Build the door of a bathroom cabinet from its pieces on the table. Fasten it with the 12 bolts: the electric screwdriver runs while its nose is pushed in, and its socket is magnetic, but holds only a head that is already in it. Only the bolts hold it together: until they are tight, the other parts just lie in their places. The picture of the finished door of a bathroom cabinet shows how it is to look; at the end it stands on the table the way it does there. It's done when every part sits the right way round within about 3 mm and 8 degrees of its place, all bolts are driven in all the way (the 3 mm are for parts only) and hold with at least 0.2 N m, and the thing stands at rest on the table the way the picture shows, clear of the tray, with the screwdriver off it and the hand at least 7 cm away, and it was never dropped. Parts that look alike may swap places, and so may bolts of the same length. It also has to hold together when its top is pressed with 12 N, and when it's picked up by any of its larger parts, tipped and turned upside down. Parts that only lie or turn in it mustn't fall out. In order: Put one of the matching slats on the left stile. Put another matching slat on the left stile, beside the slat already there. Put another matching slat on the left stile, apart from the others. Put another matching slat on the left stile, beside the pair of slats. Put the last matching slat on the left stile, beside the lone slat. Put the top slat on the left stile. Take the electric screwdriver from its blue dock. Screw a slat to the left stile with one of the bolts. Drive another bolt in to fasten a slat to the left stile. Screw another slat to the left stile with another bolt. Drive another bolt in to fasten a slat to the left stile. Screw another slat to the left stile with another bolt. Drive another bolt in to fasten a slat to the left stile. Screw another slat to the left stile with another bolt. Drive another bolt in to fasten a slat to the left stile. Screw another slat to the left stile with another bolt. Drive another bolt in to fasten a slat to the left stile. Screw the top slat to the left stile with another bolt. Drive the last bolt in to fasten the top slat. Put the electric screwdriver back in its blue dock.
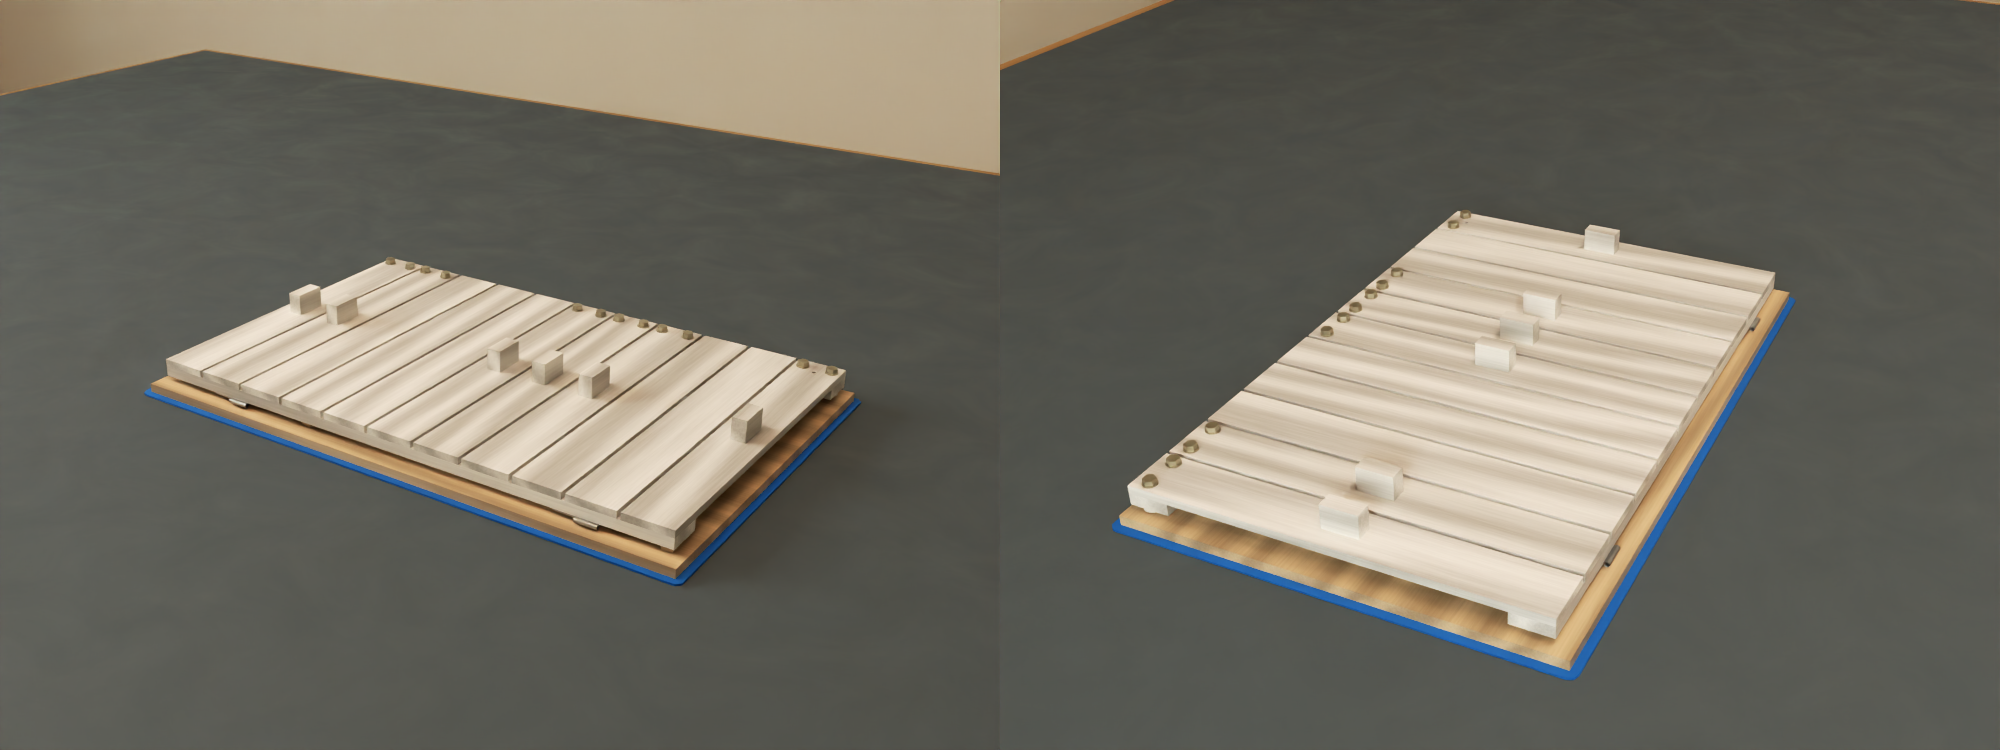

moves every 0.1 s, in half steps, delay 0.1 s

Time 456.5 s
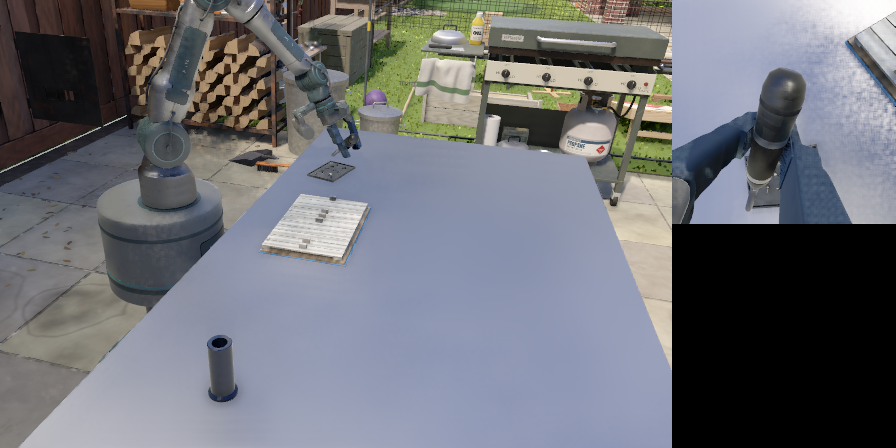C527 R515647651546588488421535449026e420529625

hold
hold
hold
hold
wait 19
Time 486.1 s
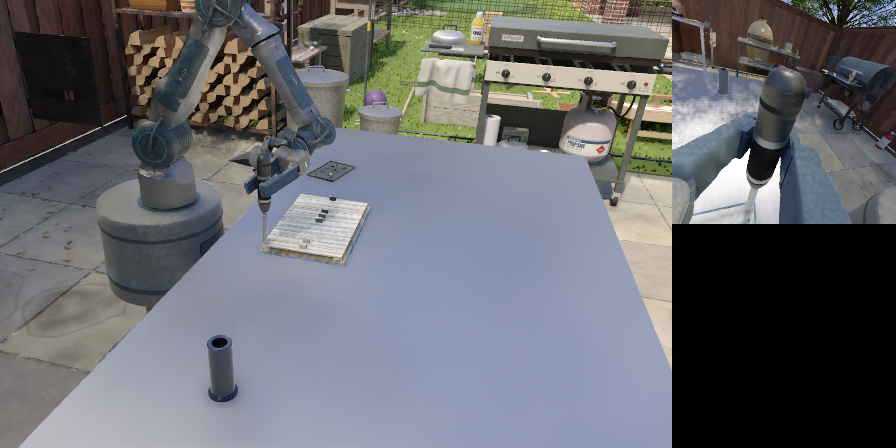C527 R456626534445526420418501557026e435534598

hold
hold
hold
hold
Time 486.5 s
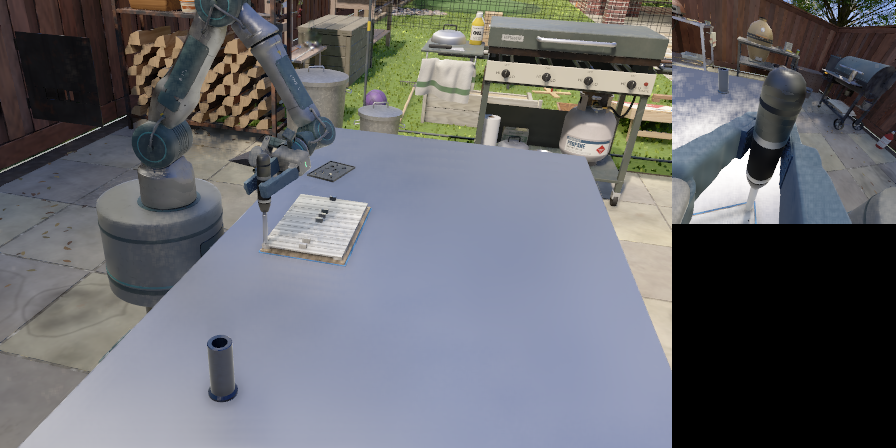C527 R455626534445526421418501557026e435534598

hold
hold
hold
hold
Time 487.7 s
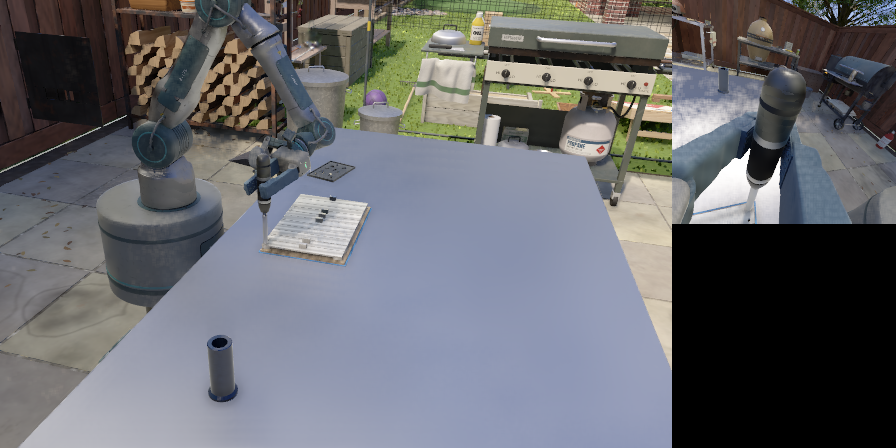C527 R455626534445526421418501557026e435534598

hold
hold
hold
hold
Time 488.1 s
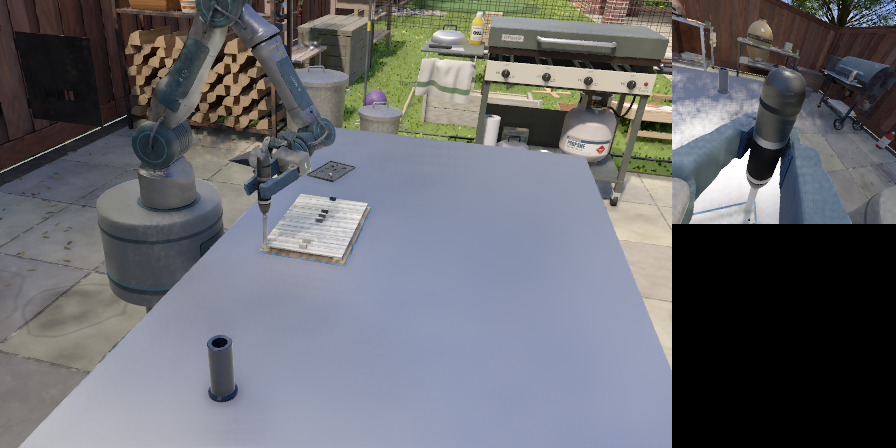C527 R455626534445526420418501557026e435535598

R500506500
hold
hold
R497506500
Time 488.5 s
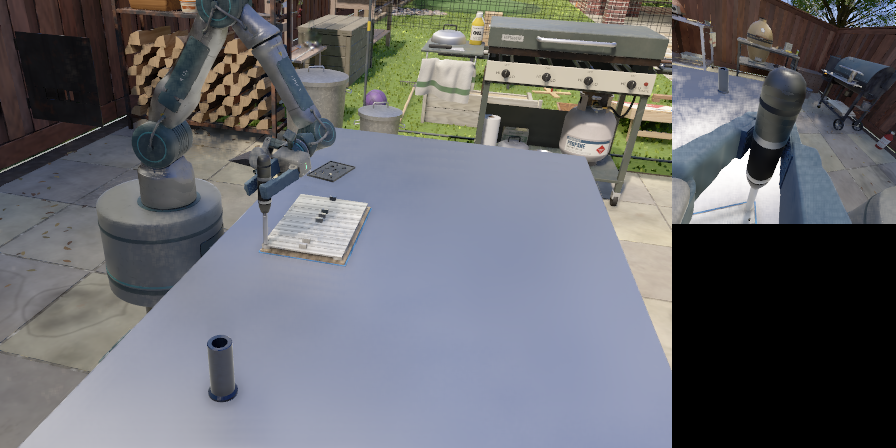C527 R456627534445525421418501557026e435535598

hold
hold
hold
hold
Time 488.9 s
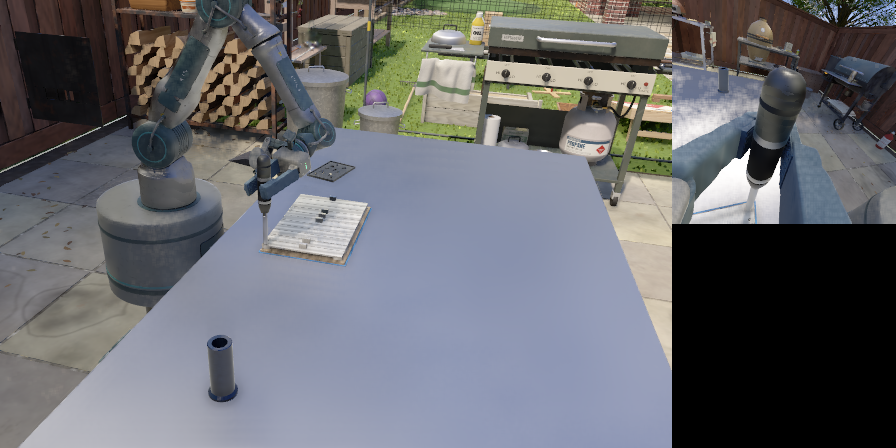C527 R456627534445526420418501557026e435535598

hold
hold
hold
hold
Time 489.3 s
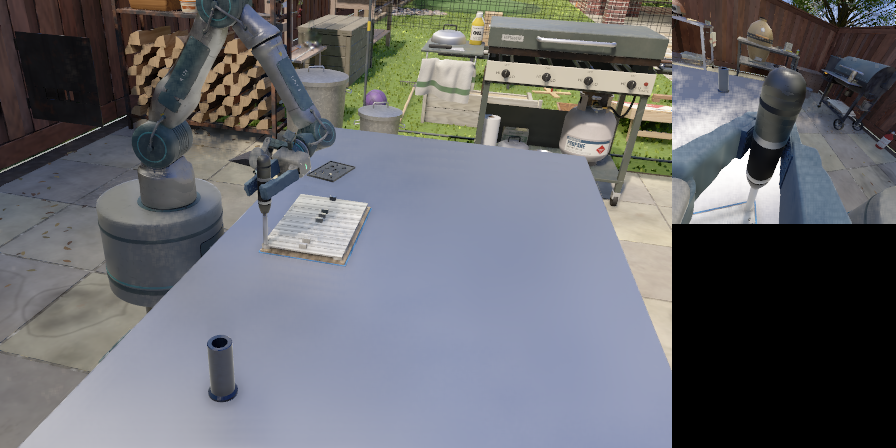C527 R456627534445526420418501557026e435535598

hold
hold
hold
hold
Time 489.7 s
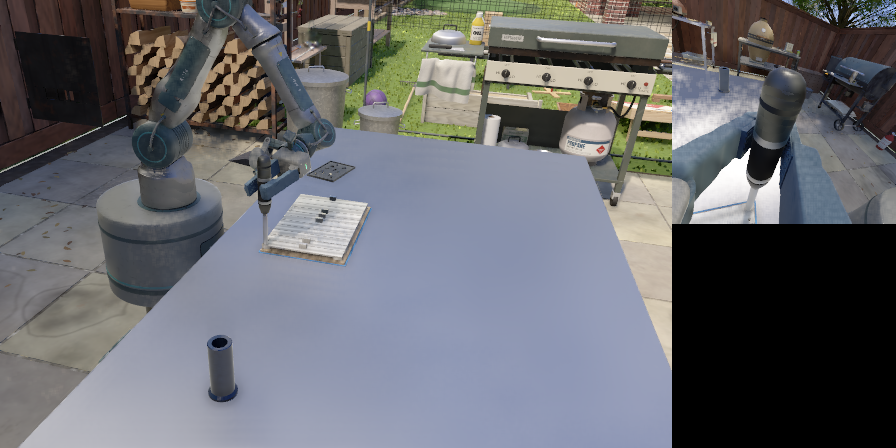C527 R456627534446526420417501556026e435535598

hold
hold
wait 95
R498498501
R498492501
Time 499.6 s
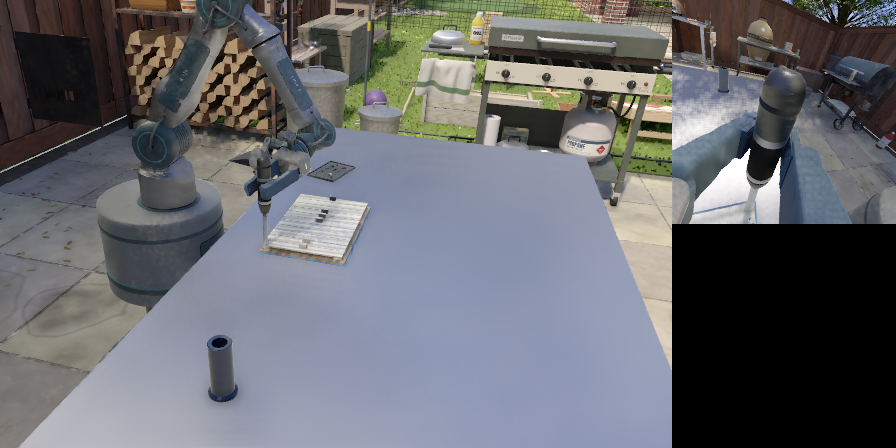C527 R456627534445526421418501557026e435535598

R497490500
R497488500
R498484501
R497480502
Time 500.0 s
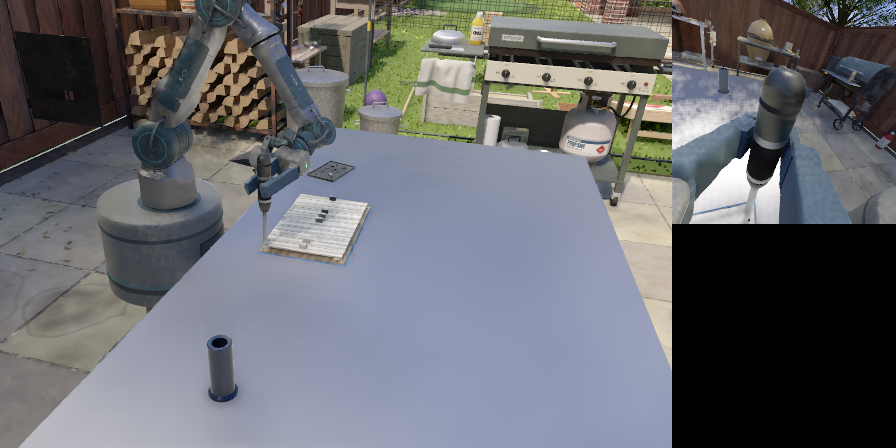C527 R456626534445526421418500557026e434534598

R498478501
R501476502
R501478502504498499500
R501482509508498497500
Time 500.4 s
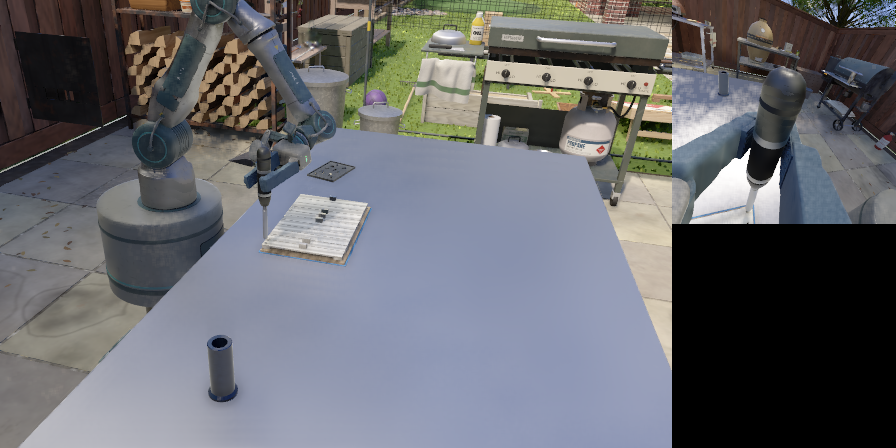C527 R456622534445526421418500557026e431533599

R505484525514496495500
R515486543520492494500
R523492561523492495500
R528498572523492495500
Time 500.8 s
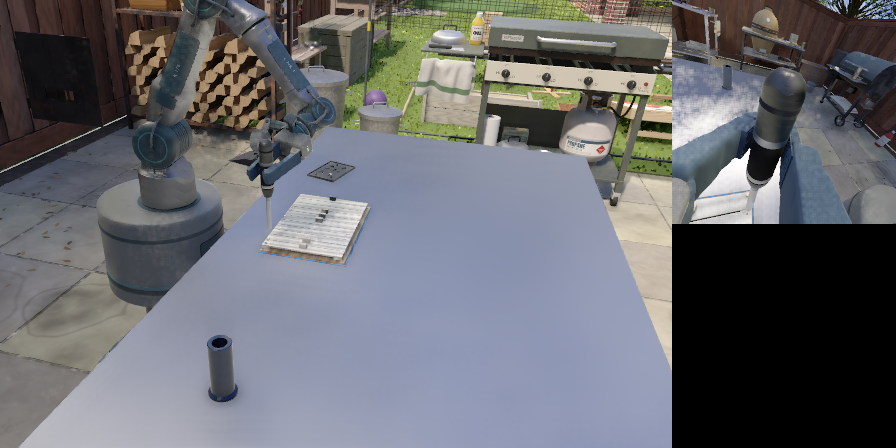C527 R458619539448535422416497554026e425529602

R535504579523492496500
R536508583522494495500
R535508586520494494500
R534508586521494497500
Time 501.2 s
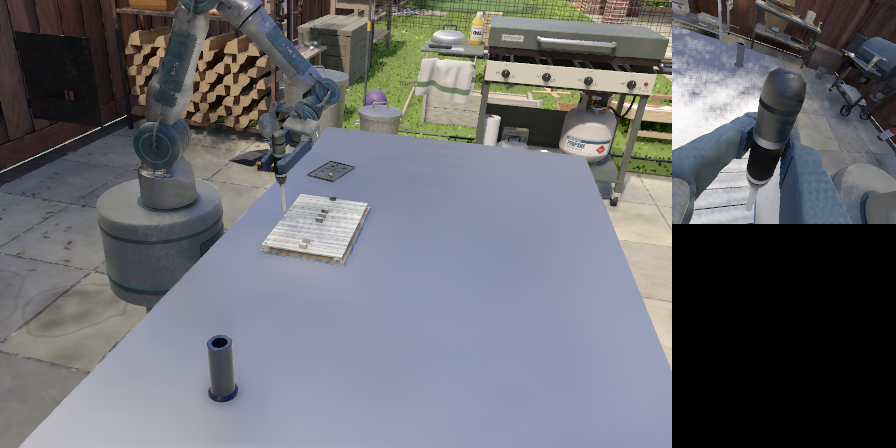C527 R464620555454548425413491548026e421528606

R535508588521494497500
R537508587521496497500
R538508588518496497500
R537508589520494496500
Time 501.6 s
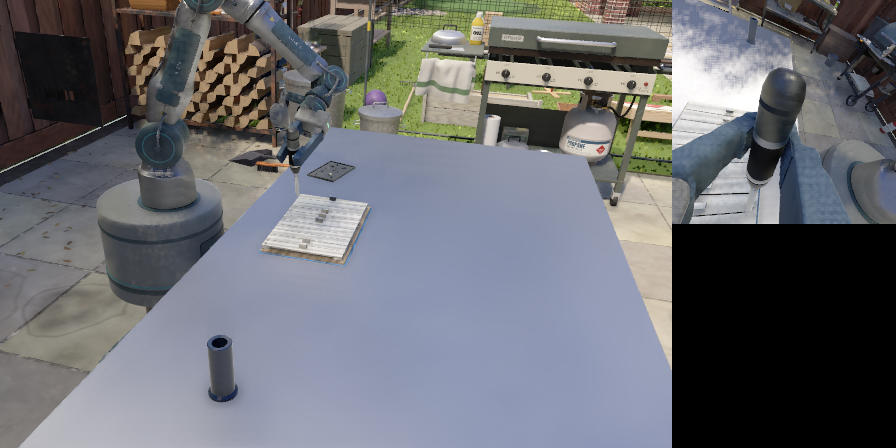C527 R472622572458559431410487543026e422528611

R537512591520494496500
R539516590521494498500
R537518589519494499500
R535516587518496498500
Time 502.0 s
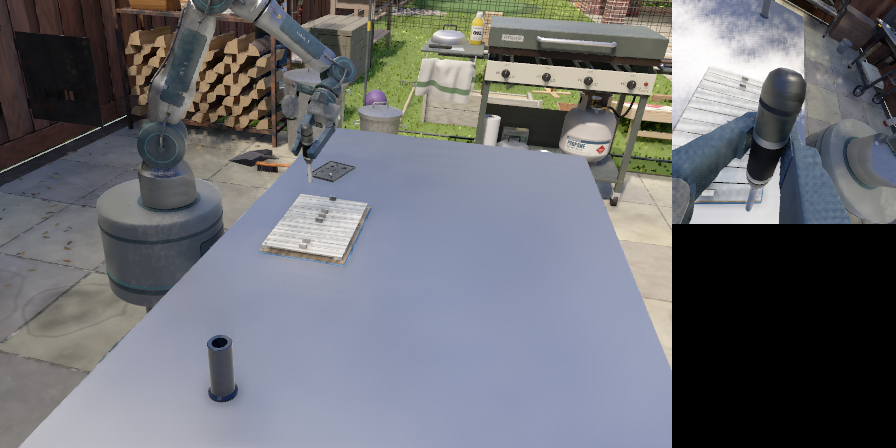C527 R480624591462568437408483536026e426530616

R532516590520496497500
R534518592520494498500
R535522592520494498500
R535526590521494500500
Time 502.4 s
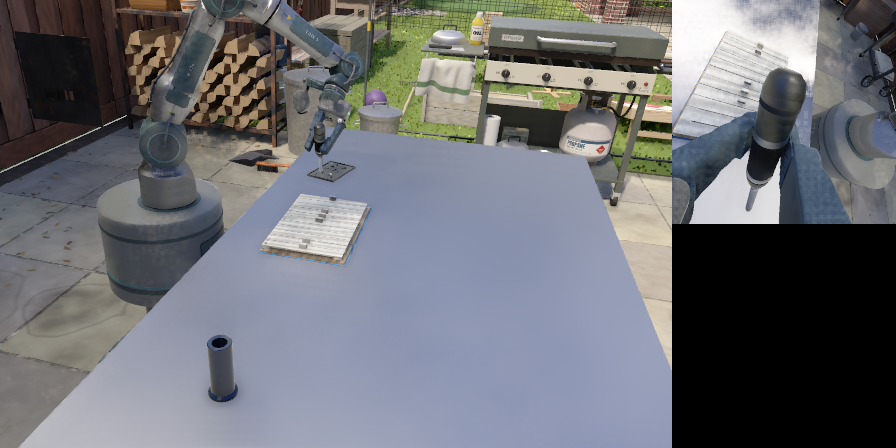C527 R488628610465576445407479530026e431533621

R537532591523494500500
R540538593525492499500
R544544590526492497500
R543548582527492500500
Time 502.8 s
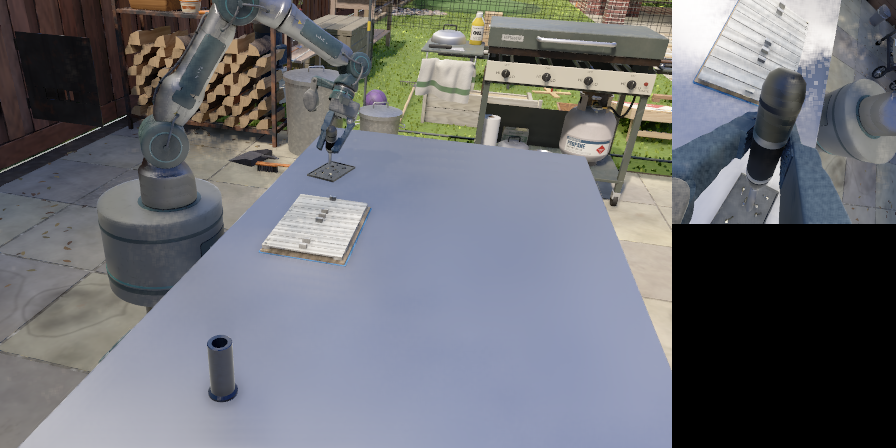C527 R496635629468583455406475522026e438537627

R532550562522494499500
R521548541518496500500
R512536518514498499500
R505522503
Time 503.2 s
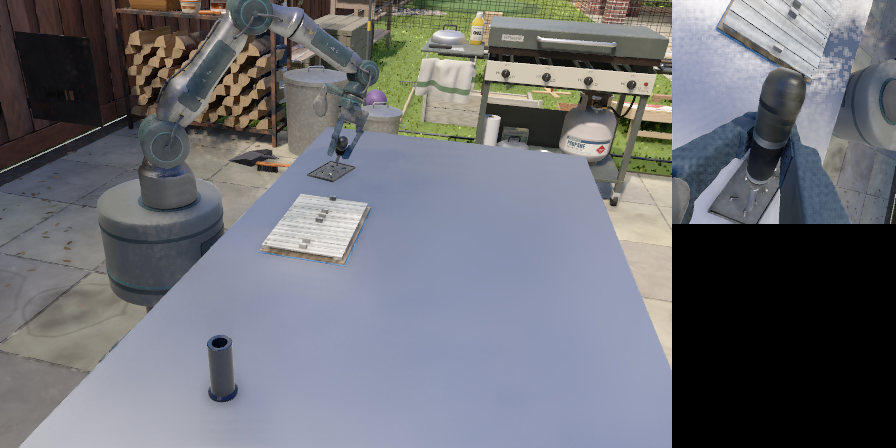C527 R503645642469589467405472513026e445543632

R500508498
hold
hold
hold
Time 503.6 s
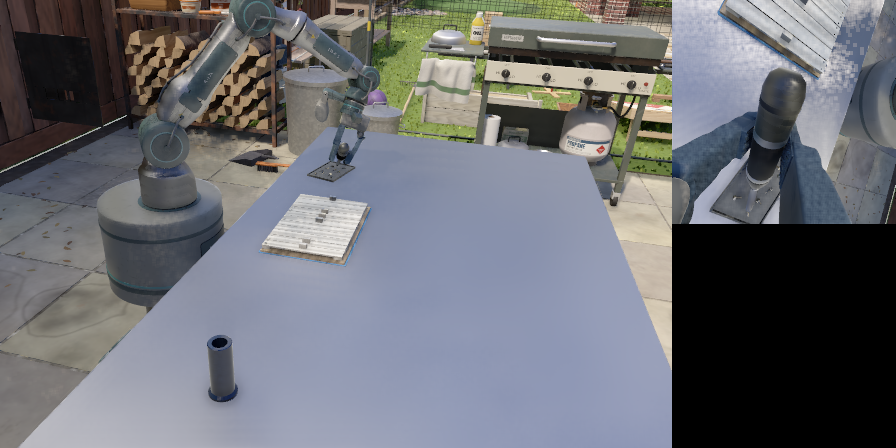C527 R503649643469590469405472512026e446544632

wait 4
R500496500502498500500
hold
R498496498
hold
hold
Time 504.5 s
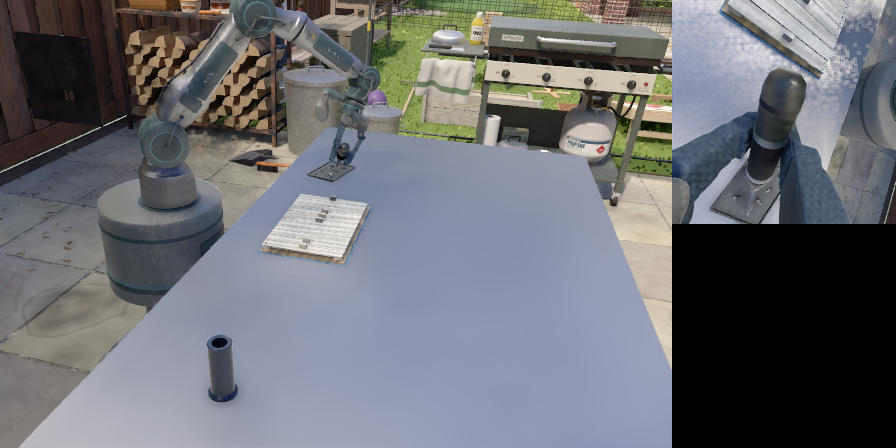C527 R504649643469590470405471511026e446544632

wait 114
R496496501500502498500
R483498505500512498500
R471500510500518500500
R475502509502514500500
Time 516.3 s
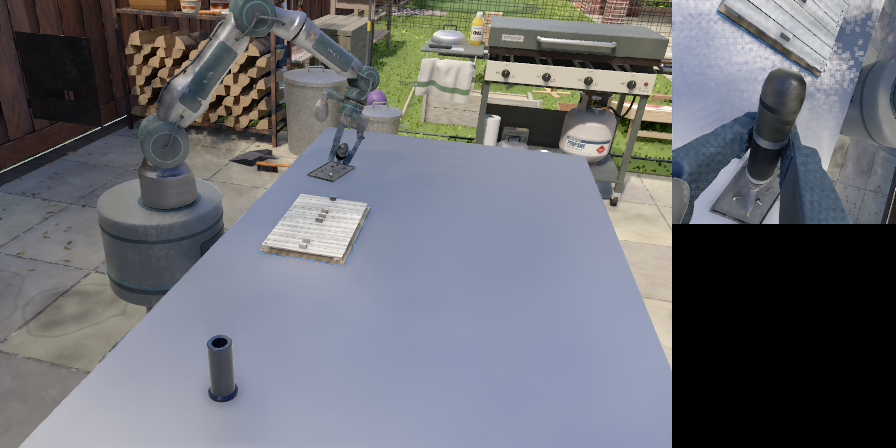C527 R502649644469590470405472514026e446544631

R490506509
R500506506
R501504504
R498500507
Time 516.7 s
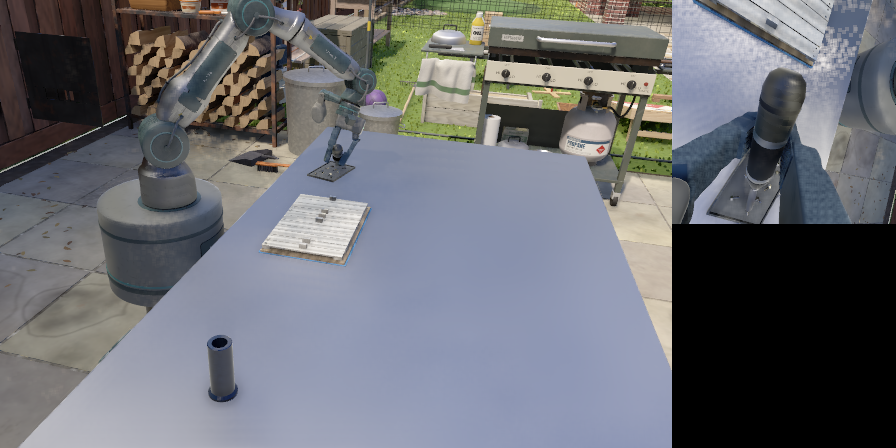C527 R500651645467590473406472520026e446544632

R497496511
R498496515
R502496516500498500500
R519496509500486500500
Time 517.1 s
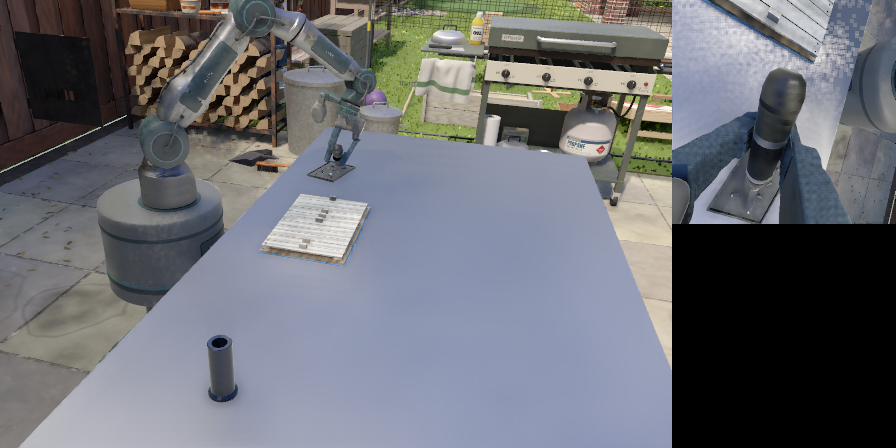C527 R500651648467590473406472520026e446544633

R539494499500472500500
R548494494502462500500
R546494498502462498500
R534496502500468498500
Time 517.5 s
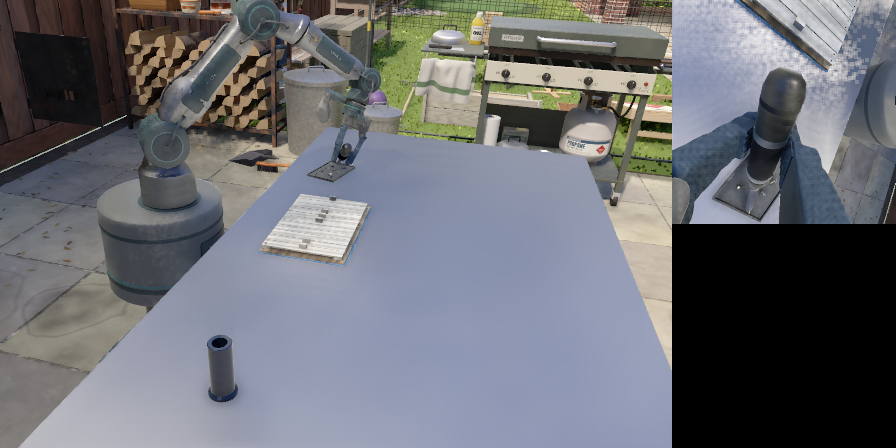C527 R507651649471590468404471504026e449547635

R518496507498478498500
R500496510500488498500
R488494509
R481494509
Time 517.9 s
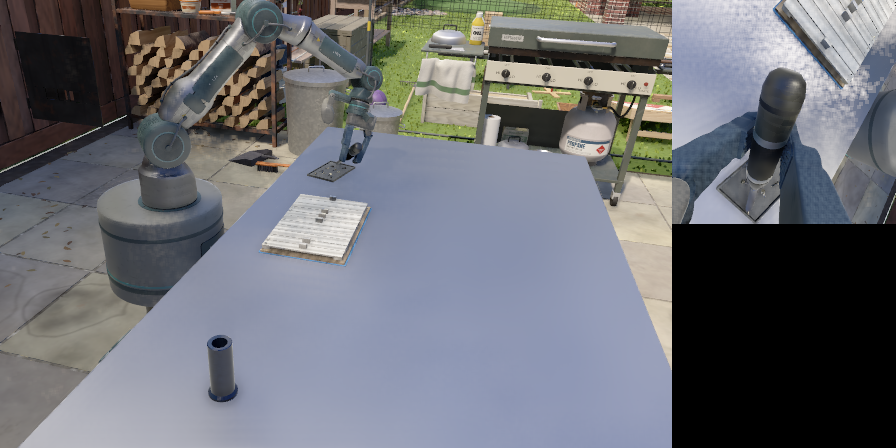C527 R511651650478590463405472488026e450549637

R483494509
R485496507
R488498505
hold
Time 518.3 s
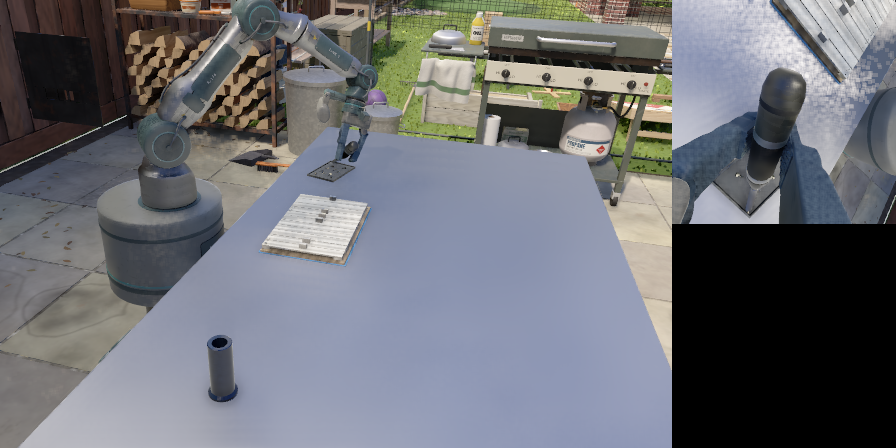C527 R508651652478590463405472487026e448547638

hold
R500494496
R500492494
R501490490
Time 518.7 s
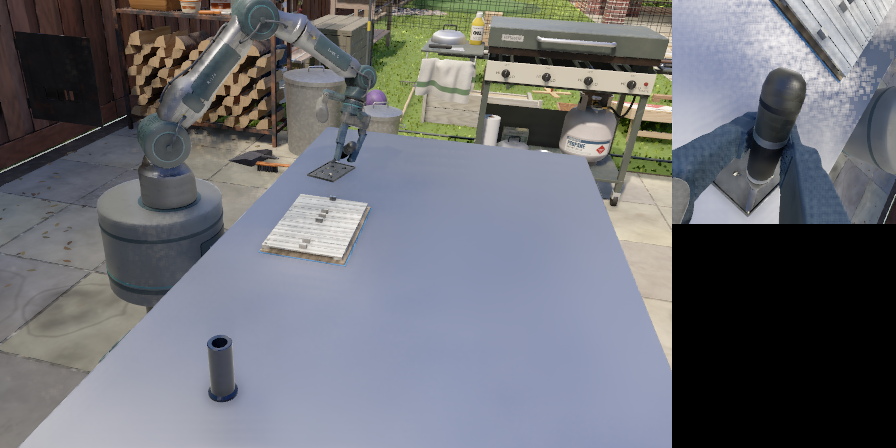C527 R508651652478590463405472488026e447547638

R501488488
hold
hold
hold
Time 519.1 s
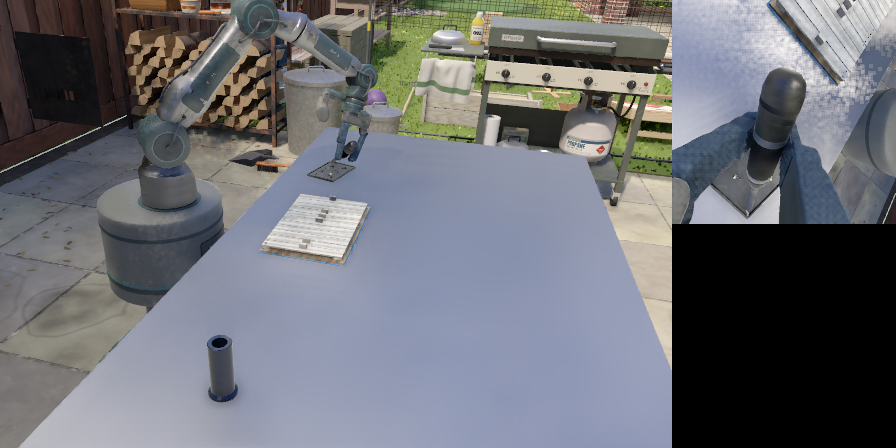C527 R508650650478590463405472488026e447546637

hold
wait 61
R500496500500498498500
R500498500502494494500
R502498500505492488500
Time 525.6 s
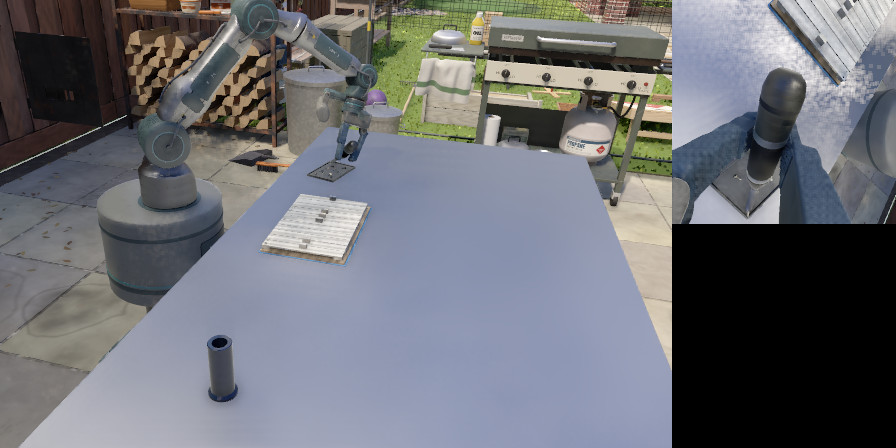C527 R508650650479591463405473487026e447546637

R502498498507490485500
R506498499508488483500
R506500501506488483500
R506500501507488483500
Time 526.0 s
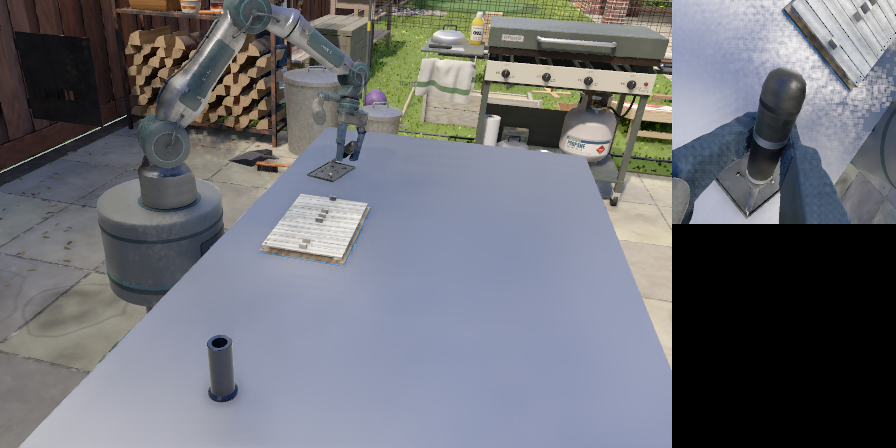C527 R510651650491594466404483478026e443543636

R504498501506488481500
R504498499506488481500
R504498501506488483500
R504498501507486483500
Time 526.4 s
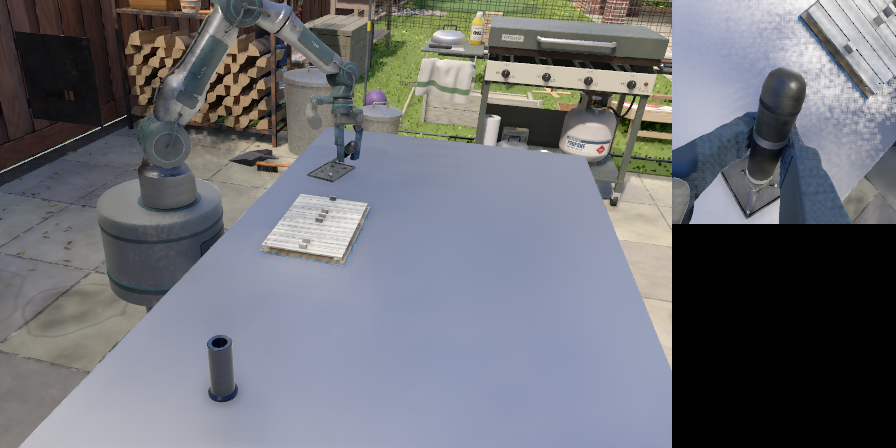C527 R511652651506595469405497470026e437539634

R504498501507486483500
R504498501509488482500
R504498500507488481500
R504496500507488483500
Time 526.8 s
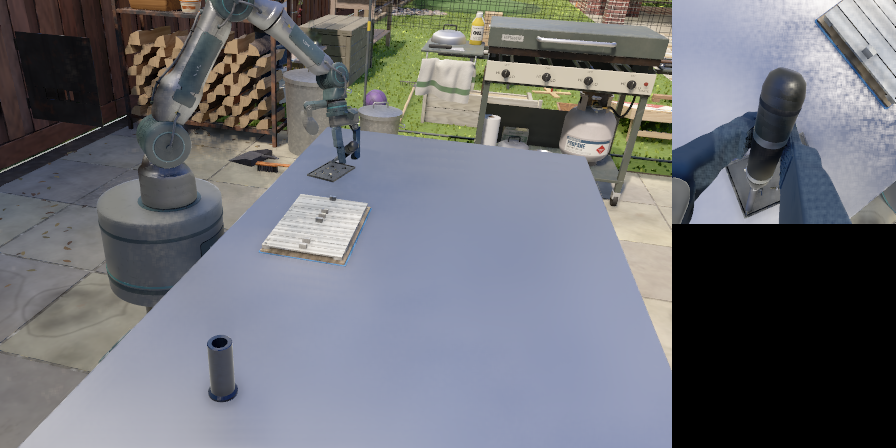C527 R513652651520595475408510462026e432535631

R504496502506488483500
R505498503506488483500
R505496503508488481500
R505496503507488483500
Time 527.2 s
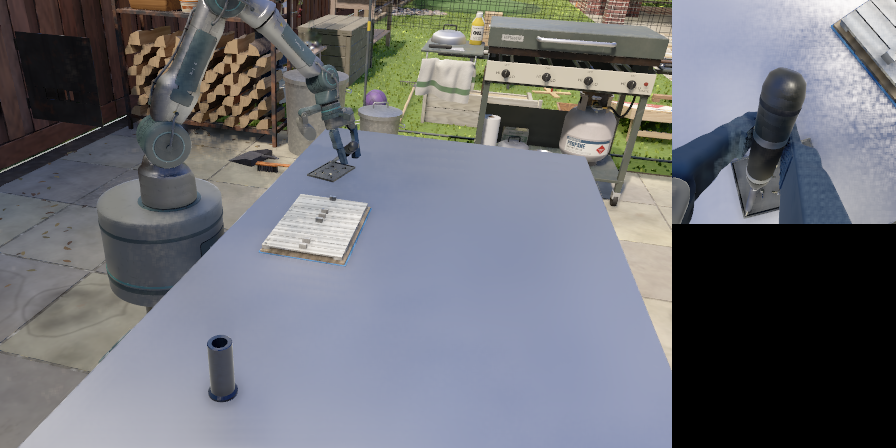C527 R514653651534592481414522454026e428533629

R503496502506488483500
R503496502506488483500
R504496501507488483500
R503498502506490485500
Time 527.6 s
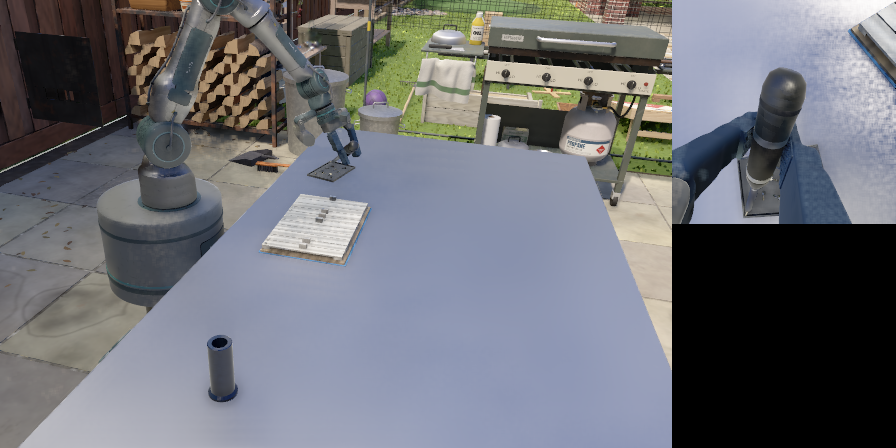C527 R515653652546588489422534448026e424531627

R499500504505494491500
R496500505
R496498505
R496498505
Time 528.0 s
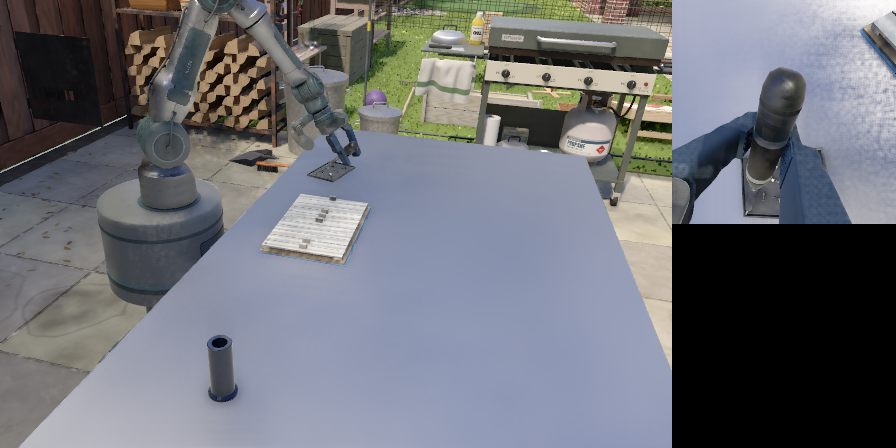C527 R516654653551585492426540446026e423531627

R496496502499502504500
R496496499496504507500
R496496499498506509500
R494498498498508509500
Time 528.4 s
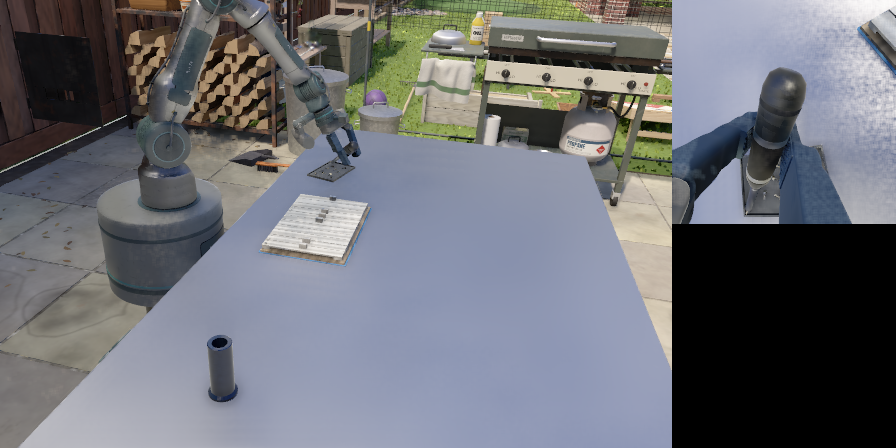C527 R516654653548587490423536447026e424531627

R494496498497508510500
R493496500496506509500
R493496500496506509500
R491496499496508512500
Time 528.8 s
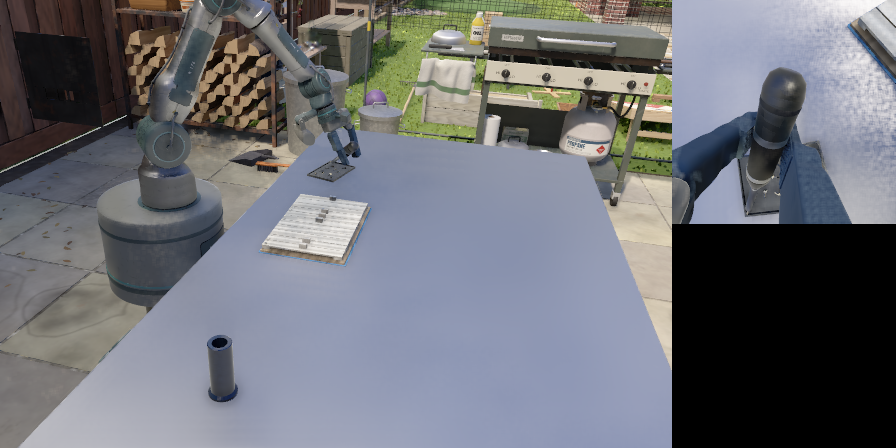C527 R515654653541590485418530451026e426532629

R492496497495508514500
R492496497496508514500
R492496498495508511500
R492496498495510513500
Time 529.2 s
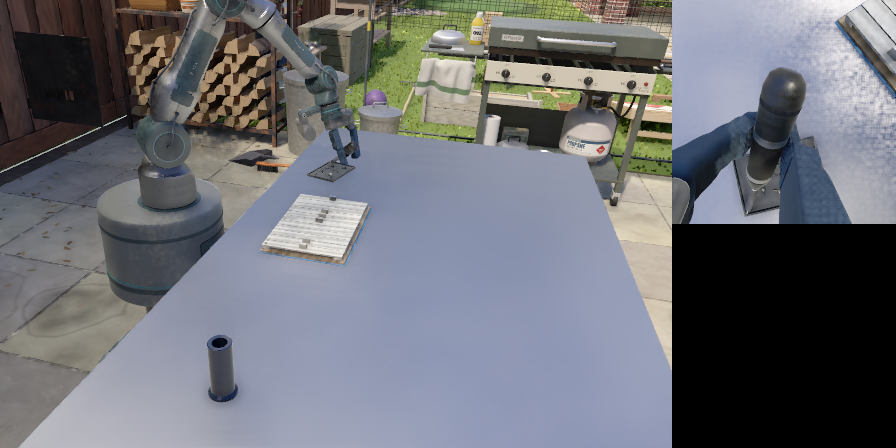C527 R514654653532593480413520455026e428533630

R492496498495510513500
R492496498494510515500
R492494498495512515500
R492494498492512516500
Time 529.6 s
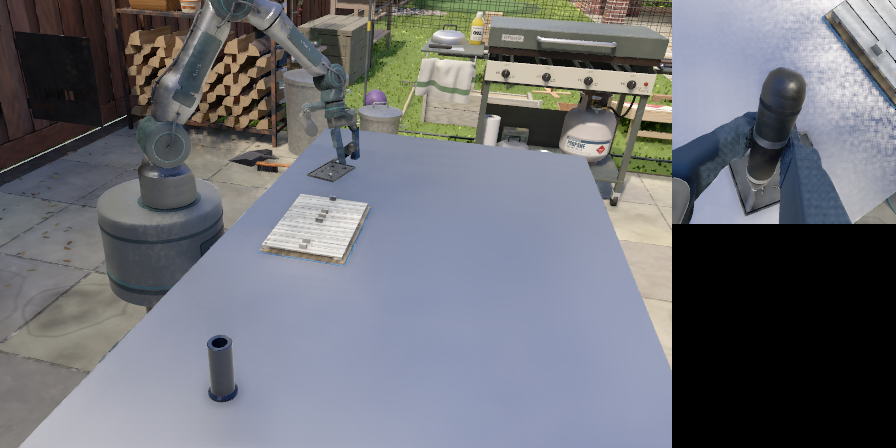C527 R512653653520595475408509461026e431535632

R492494499493512517500
R492494499493514517500
R492494499494514517500
R492494499492514518500
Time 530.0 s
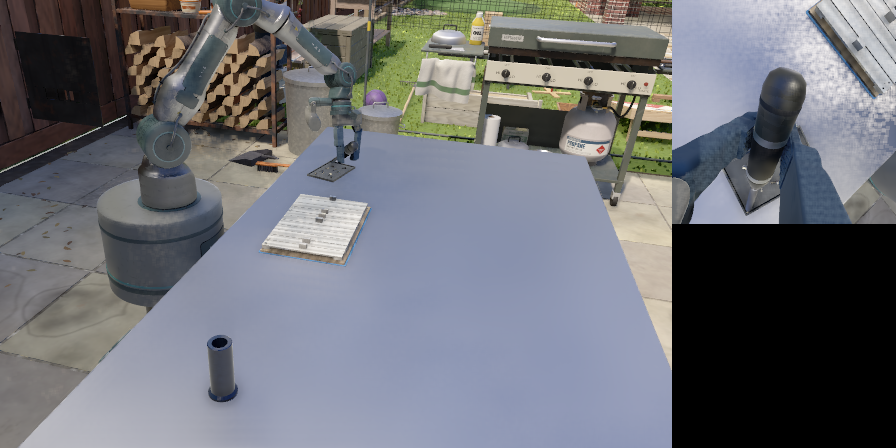C527 R511653653505595470405495469026e436539634

R490494497492516521500
R490492497491516520500
R490492498491516523500
R492492499490516521500
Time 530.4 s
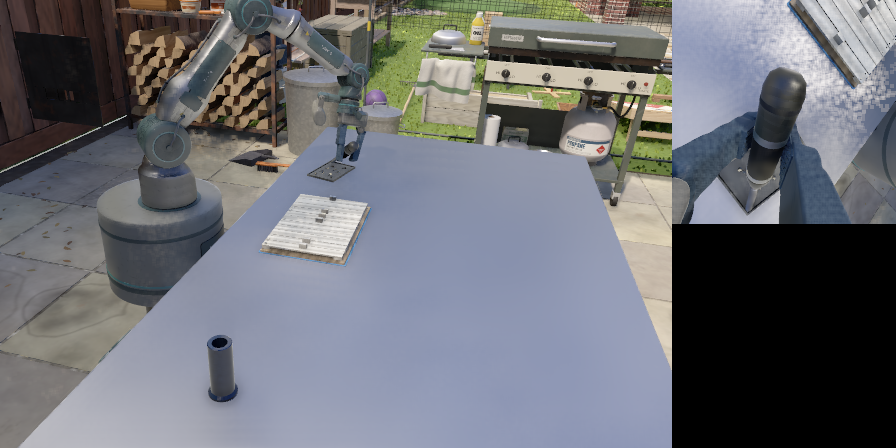C527 R509652653488593465404480479026e443544637

R494494497
R496492498
R494490499
R496490504
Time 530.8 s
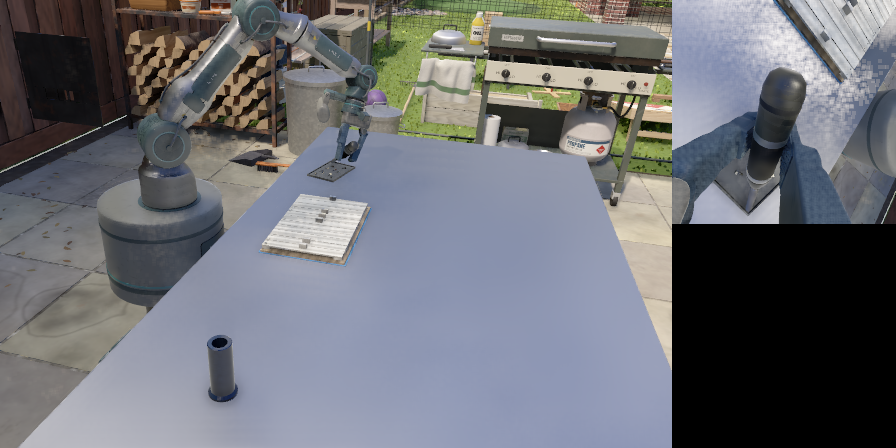C527 R508651652479590463405472485026e448547638

R496490504
R498490502
R498490500
R498490500
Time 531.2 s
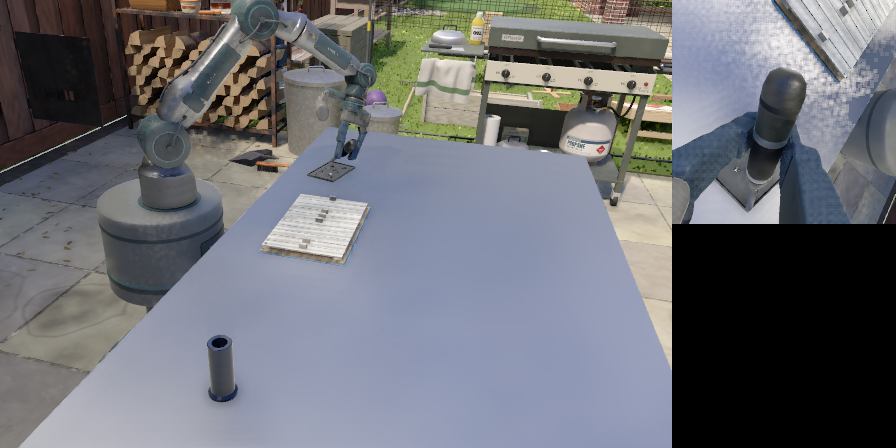C527 R508650653479590462405472486026e447547639

R498488496
R501486492
R501482488
R501478488
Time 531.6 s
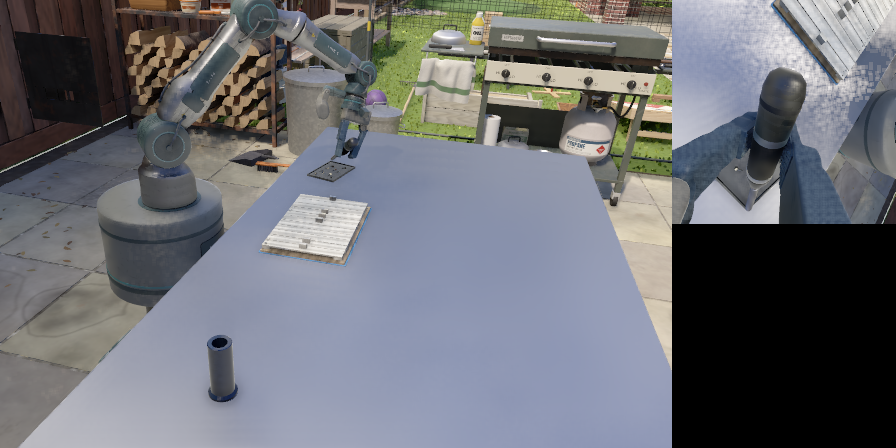C527 R508648652479590463405472485026e447546638

R499474490
R499476494
R498484496
hold
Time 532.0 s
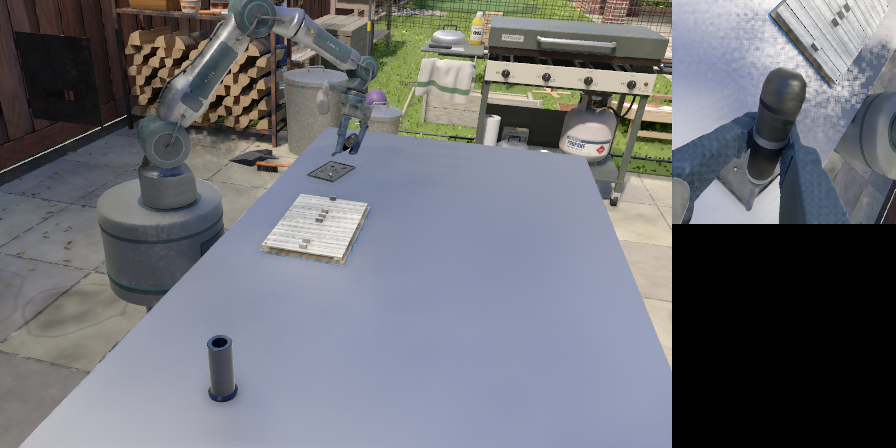C527 R509644651479590463405472485026e445545636

hold
R498496500
hold
hold
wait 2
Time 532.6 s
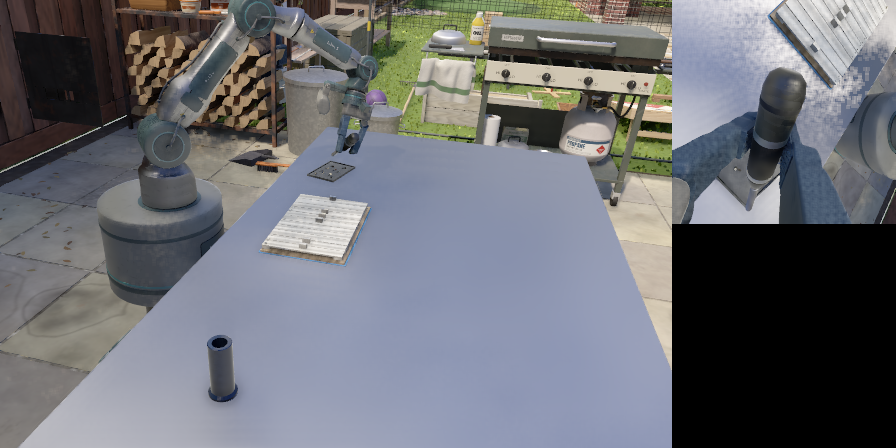C527 R509644651479590463405472485026e445545636

hold
hold
hold
hold
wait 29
